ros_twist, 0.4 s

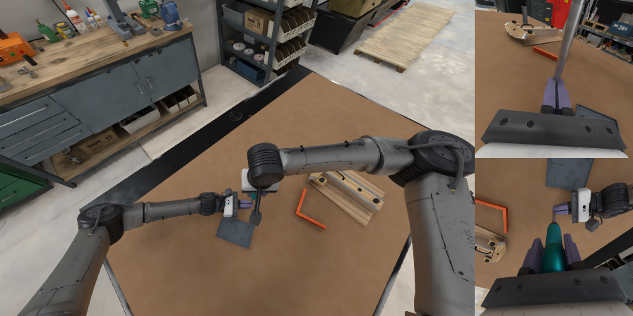R 389 -59 270, 1 0 -100, -1 100 0, 34. L 391 -48 76, 0 -99 -13, -100 0 0, 2. Base. Head 0 60. Camera 227 0 751, 50 0 -87, 0 -100 0

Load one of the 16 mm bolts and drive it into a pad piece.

right_twist: {linear: {x: 0.000, y: 0.000, z: 0.000}, angular: {x: 0.00, y: 0.00, z: 0.00}}
right_gripper: {position: 0.000}
left_twist: {linear: {x: 0.000, y: 0.000, z: 0.000}, angular: {x: 0.00, y: 0.00, z: 0.00}}
left_gripper: {position: 0.012}
cmd_vel: {linear: {x: 0.000, y: 0.000}, angular: {z: 0.000}}
head: {pan: 0.00, tilt: 0.00}
